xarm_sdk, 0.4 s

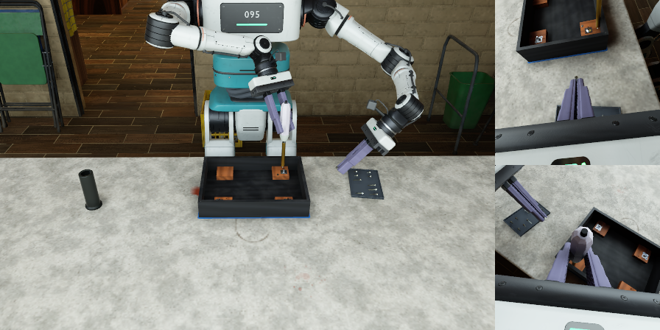R 420 97 168, 58 29 -76, 45 -89 0, 28. L 485 270 63, 7 -65 -76, -100 -3 -6, 2. Base. Camera 1538 -31 781, -83 1 -56, 1 100 0
right.set_servo_cartesian([419.9, 96.6, 168.3, 179.8, -40.8, 27.1])
right.set_gripper_position(187)
left.set_servo_cartesian([484.7, 270.3, 63.5, -175.4, -40.5, -91.3])
left.set_gripper_position(12)
base.move(0.0, 0.0, 0.0)

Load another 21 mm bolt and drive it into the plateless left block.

right.set_servo_cartesian([420.2, 96.6, 160.5, 179.9, -40.2, 27.0])
right.set_gripper_position(1)
left.set_servo_cartesian([474.3, 245.7, 76.6, -175.5, -58.3, -89.6])
left.set_gripper_position(0)
